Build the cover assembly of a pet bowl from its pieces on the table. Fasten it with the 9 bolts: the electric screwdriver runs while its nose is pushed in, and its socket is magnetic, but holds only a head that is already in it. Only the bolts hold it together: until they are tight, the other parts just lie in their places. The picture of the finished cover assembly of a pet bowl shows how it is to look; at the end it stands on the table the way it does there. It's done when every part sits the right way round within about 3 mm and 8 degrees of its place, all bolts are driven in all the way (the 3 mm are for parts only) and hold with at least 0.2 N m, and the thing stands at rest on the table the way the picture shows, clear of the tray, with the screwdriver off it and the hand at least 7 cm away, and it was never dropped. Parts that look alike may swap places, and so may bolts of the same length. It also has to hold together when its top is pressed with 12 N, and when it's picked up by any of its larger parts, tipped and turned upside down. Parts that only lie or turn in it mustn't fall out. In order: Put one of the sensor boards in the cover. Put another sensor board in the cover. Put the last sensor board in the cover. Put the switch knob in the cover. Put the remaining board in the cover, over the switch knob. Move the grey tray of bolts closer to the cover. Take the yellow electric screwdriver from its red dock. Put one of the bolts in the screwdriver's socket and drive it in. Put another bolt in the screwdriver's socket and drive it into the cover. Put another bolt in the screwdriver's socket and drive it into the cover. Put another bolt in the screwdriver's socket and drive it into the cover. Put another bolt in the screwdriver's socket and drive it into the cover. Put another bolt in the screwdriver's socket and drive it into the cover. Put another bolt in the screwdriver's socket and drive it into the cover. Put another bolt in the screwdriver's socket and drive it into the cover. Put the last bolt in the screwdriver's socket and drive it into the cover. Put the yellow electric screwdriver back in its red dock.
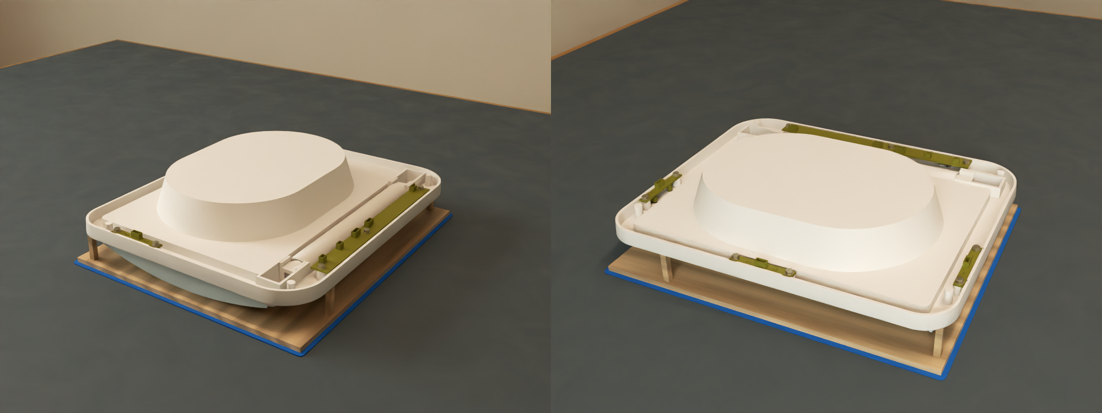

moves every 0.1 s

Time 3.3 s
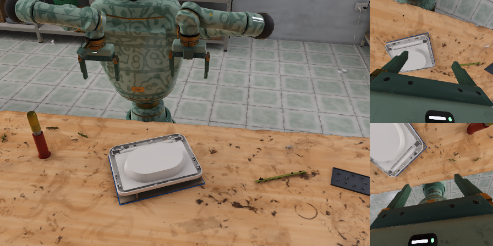C537 R427656528500600500401500512110e358600551 L506652525499600500599501488110e571615552

hold
L500500501
hold
R500499501
R500499501
hold
hold
L500499500
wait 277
R501500501
R503500503501502498500
R506500505502503496500e498501501
R508500506504505494500e498499501
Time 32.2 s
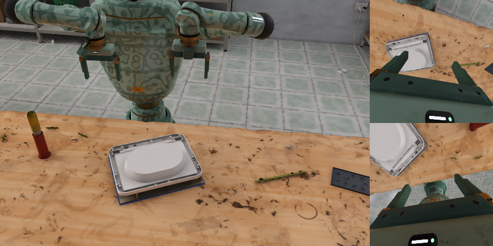C537 R428656528502600501401502514110e358600551 L506652525499600500599501488110e571615552

R512499508506507492500e498501501
R516498511507509490500e497502501
R519498512509511489500e496504500
R522494513510514487500e496501501
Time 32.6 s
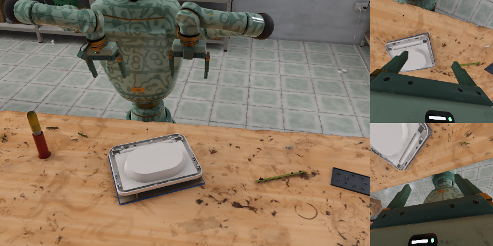C537 R435656533518598510405514529110e357601551 L506651525499600500599501488110e571615552

R525492516513517486500e495503501
R528488516516519484500e494504501
R530484513519522483500e493505502
R532478511522524482500e493505502
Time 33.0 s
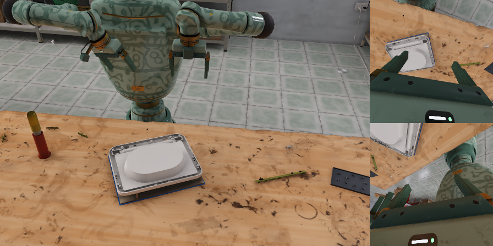C537 R447651539544587523423524559110e355601552 L506652525499600500599501488110e571615552

R533473508525527481500e493506502
R532466504529530481500e492504503
R530463498533531482500e492506502
R527459488537533482500e492507502
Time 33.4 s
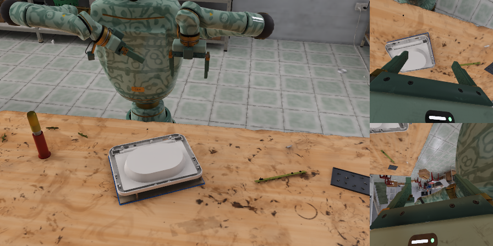C537 R461637540576559528461506592110e352603553 L506651525499600500599501488110e571615552

R522458479541534481500e491508502
R516458469544535481500
R508461461547536482500
R500468453550536482500e491507503
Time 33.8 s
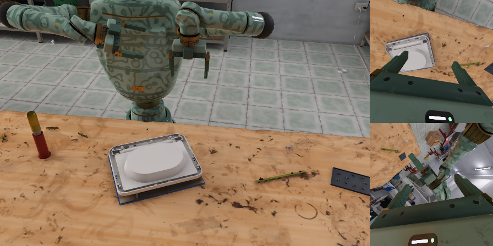C537 R468622530596527512501456590110e349606554 L506651525499600500599501488110e571615552

R491476445552536481500 Le500501500
R483488443554535481500
R474501440555536481500
R466510441554537481500
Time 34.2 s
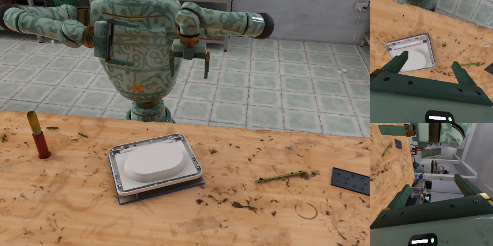C537 R463614506596506471514404524110e346608555 L506652525499600500599501488110e571615552

R458523447554537481500e492507504
R452535454553538482500
R449545465551538483500
R448552477549538484500
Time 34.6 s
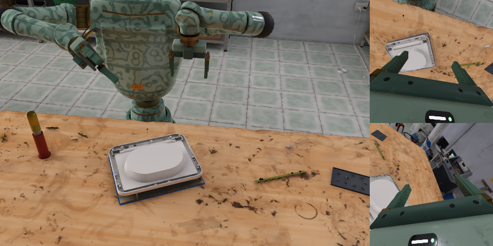C537 R442628483567527431471424442110e342611557 L506652525499600500599501488110e571614552

R449554490547538486500e494504503
R451553504544537489500e495504503
R454551515540535491500e495503503
R458545523537533494500e496501503
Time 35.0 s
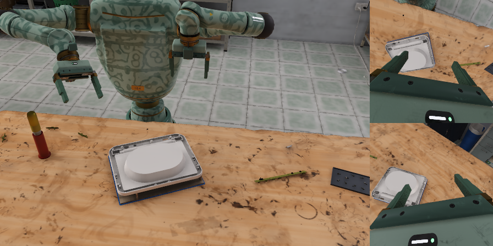C537 R423649482540560431430472435110e339613559 L506651525499600500599501488110e571615552

R462542529535531496500e496503502
R466533533532529498500e497501503
R470528536529526500500e497502502
R474522537526523502500e498501502
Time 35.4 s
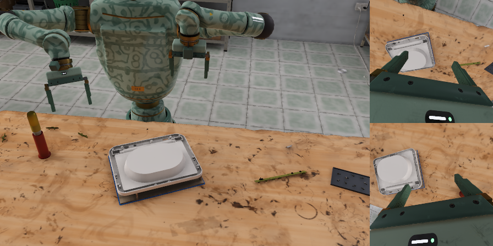C537 R406667496516590459404505472110e337614560 L506651525499600500599501488110e571615552

R478519535523520503500e498503501
R482512531520517503500e499500501
R485510529518514503500e499502501
R487506524514511503500
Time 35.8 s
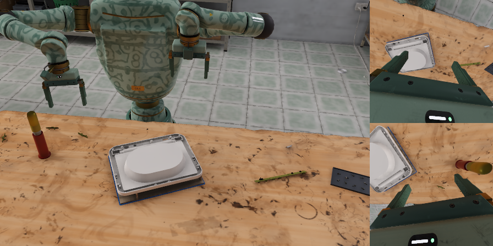C537 R397673510505599485400505500110e336615561 L506652525499600500599501488110e571615552

R489504521511509503500e499501500
R492503516509507503500
R495501509507505502500
R497498506504502501500e500500500
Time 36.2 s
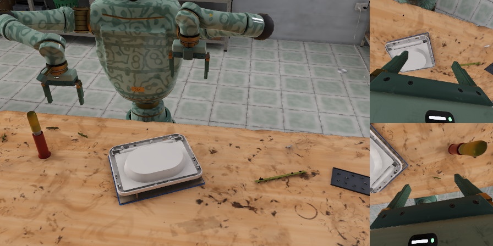C537 R394675517501600498401501511110e336615562 L506652524499600500599501488110e571615552

hold
hold
hold
hold
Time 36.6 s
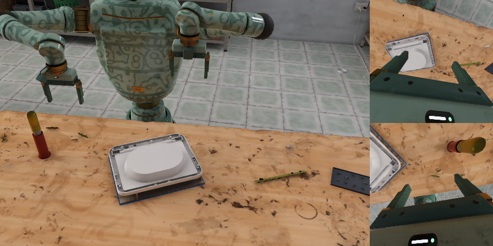C537 R393675518500600500401500512110e335616562 L506652525499600500599501488110e571615552

hold
hold
hold
hold
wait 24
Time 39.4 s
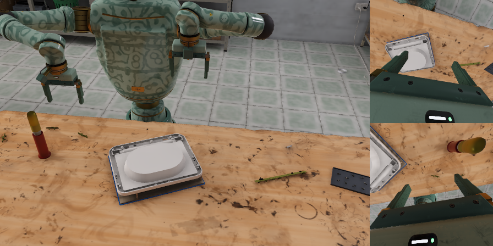C537 R393675518500600500401500512110e335616562 L506652525499600500599501488110e571615552

R500504503500502500500
R500510506500504500460
R500520511500507500460
R500530517500511500466
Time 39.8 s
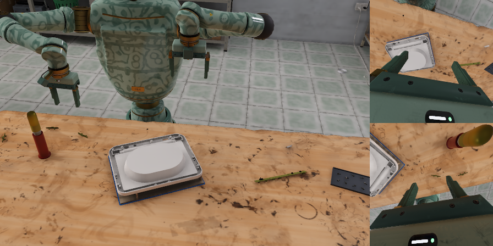C537 R393680520500600500402500518072e334618562 L506652525499600500599501488110e571615552

R500538521500513500500
R500542523500512500500
R500543523500511500500
R500543522500511500500
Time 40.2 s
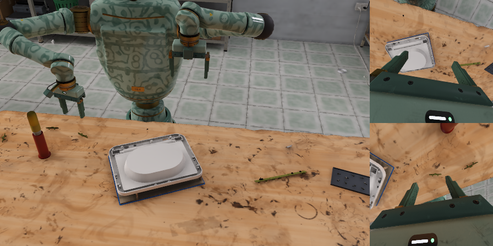C537 R393700531500600500407500538069e331626564 L506652525499600500599501488110e571615552

R500544519499510500500
R500545516499509500500
R500541512500508500500
R501535508500506500500
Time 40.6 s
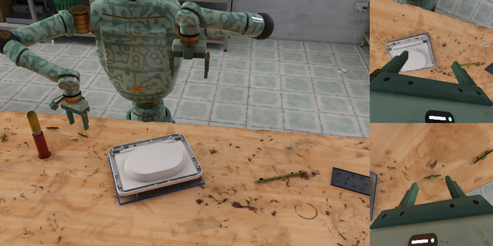C537 R393719537500600500413500550069e331637564 L506651525499600500599501488110e571615552

R502526505
R501515502499501500500
R500506501
R499501501500500500500
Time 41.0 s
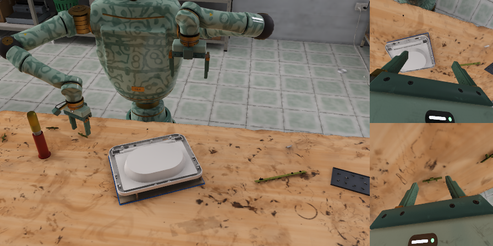C537 R394726538499600499414500551069e332642564 L506651525499600500599501488110e571615552

hold
hold
hold
hold
R500500500
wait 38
R501500501
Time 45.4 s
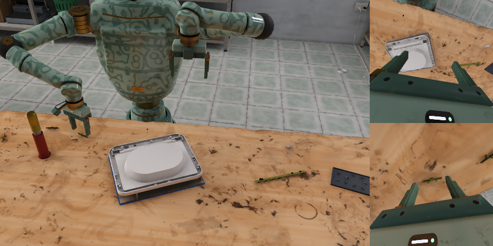C537 R393726538499600499414500551069e332642564 L506652525499600500599501488110e571615552

R501503502
R501507503500501499500
R501510503
R501511502
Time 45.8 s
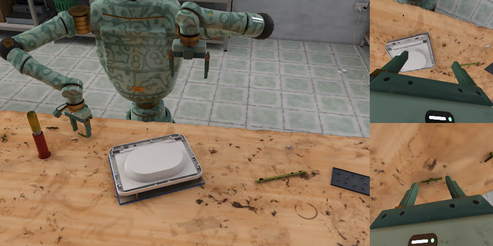C537 R394729539500600499415501552069e332644564 L506651525499600500599501488110e571615552

R500508501
R500505501
R500503501
hold
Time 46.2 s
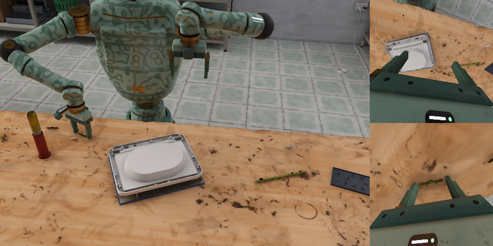C537 R394731539500600499415501552069e333646564 L506651525499600500599501488110e571615552

R500501500
hold
hold
R501499500500500500494
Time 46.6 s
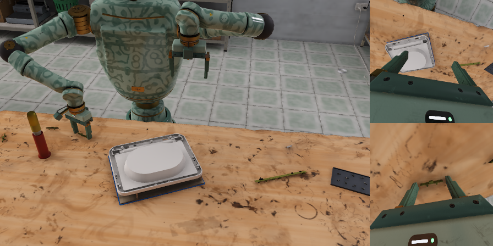C537 R394732539500600499415501552069e333646564 L506652525499600500599501488110e571615552

hold
R500500500500500500494
hold
R500499501500500500495
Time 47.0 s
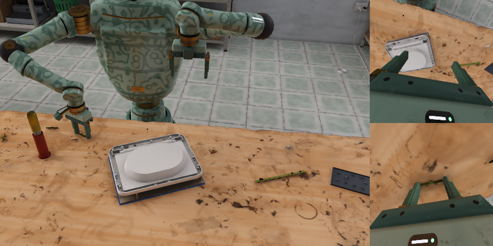C537 R394732539500600499415501552057e333646564 L506652525499600500599501488110e571615552

R500499501
hold
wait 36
R500498500 L498501499500503501500
R500494500 L496502497499507502500
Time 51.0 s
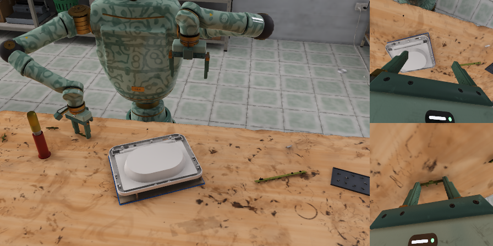C537 R394731539500600499415501552056e333646564 L506652525499600500599501486110e571616552

R502488499499498499500 L492505494498513504500
R505483497499495498500 L487509490497520506460
R512479493497489496500 L484512486497525508460
R520477487495482493500 L482513483497527509460
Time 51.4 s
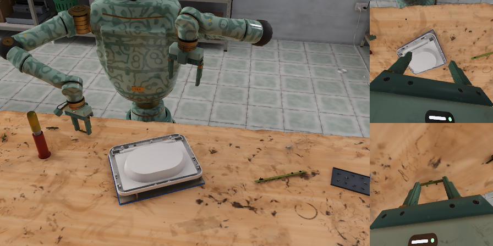C537 R396726538503600498412503547056e332642564 L502655521492600498593507464093e570622549

R527476483494477492500 L480514481496528509460
R532476480492475491500 L479515479496529509460
R535479478491475490500 L479516478496529509480
R538481477490475490500 L478516478496528510500
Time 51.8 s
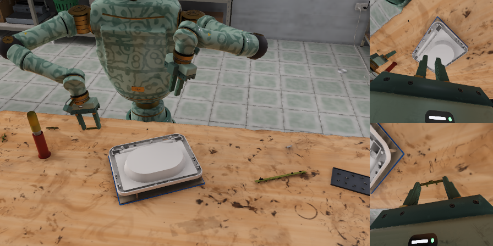C537 R410714528519598490402520507056e335641560 L492662511477597501563516424020e565632543

R541482475488476491500 L476517479496528510500
R543483473487476491500 L475519480496528509500
R544485473486476491500 L475520480495528509500
R544487474485477491500 L475521482495528509500
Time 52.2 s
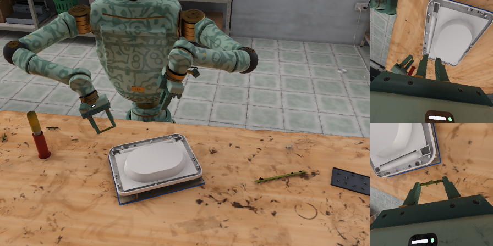C537 R429707517537591483411530467056e343644554 L481670502465593509523517404020e557643537

R543488475484478491500 L476522484496528509500
R541490476483479492500 L477523486496528509500
R539490476482479492500 L478524489496527509500
R537490478481480492500 L479524493496525508500
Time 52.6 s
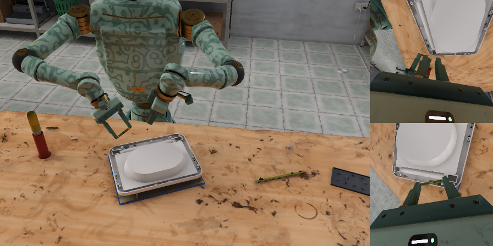C537 R447702506554581477431527433056e352649549 L471681496459589520479512403020e544654532

R534489481480481492500 L481524497497520507500
R530489482480483493500e514511495 L484522500498513504500
R522491486484487494500 L488517502498507502500
R514494492489492496500 L493511503
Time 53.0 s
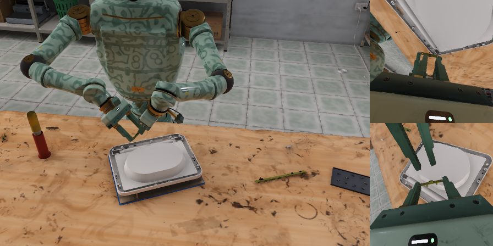C537 R460698498568568473454511412056e358654546 L464690495458586527457507410020e536661531

R507497496493496498500 L497505502
R503499499
hold
hold
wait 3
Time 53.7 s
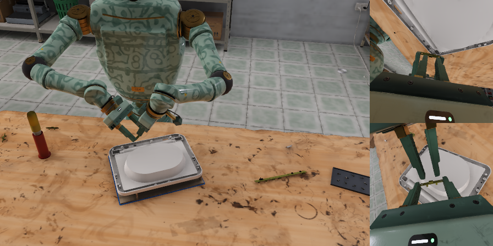C537 R462697497570565471457507410056e359655546 L463692495458587527457507410020e536662531

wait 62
L499500501
L499501502
L499502503
L499505503
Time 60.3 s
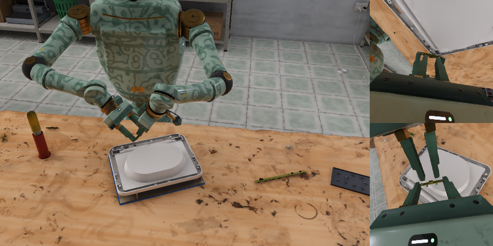C537 R462697497570565471457507410056e359655546 L463692496458587527457507410020e536662531

L498507503
L497506503
L498504502
L499503501
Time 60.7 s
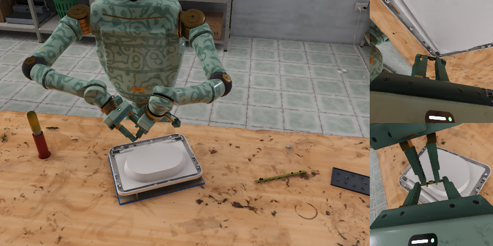C537 R462697497570565471457507410056e359655546 L462695497458587527457507410020e535664532

L499502501e497505501
hold
L500500501
hold
L500500501
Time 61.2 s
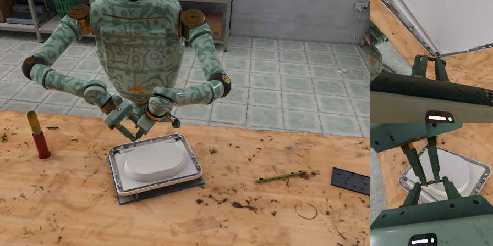C537 R462697497570565471457507410056e359655546 L462696497458587527457507410020e535666532

L500500501500501500492
hold
L500499500500500500495
hold
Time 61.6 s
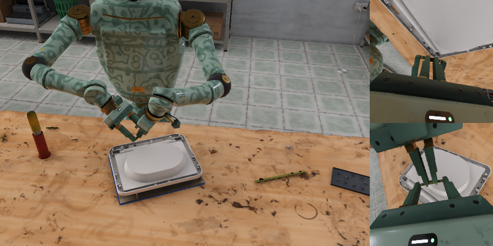C537 R462697497570565471457507410056e359655546 L462696497458587527456507410009e535666532

hold
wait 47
R500500501500500500514
hold
hold
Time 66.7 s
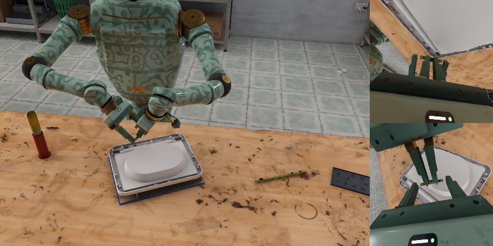C537 R462698497570565471457507410070e359655546 L462696497458587527456507410009e535665532

R500499500 L500500501
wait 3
R499498501
R497496502
R492492503 L501500500
